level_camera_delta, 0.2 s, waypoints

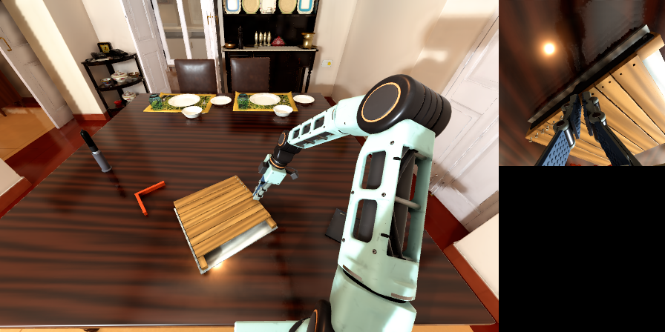R 33 623 534, -37 93 -1, 7 2 -100, 6. Base. Camera 688, 0 66 75, 100 0 0

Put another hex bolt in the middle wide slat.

R500500500500500500504 B500500500
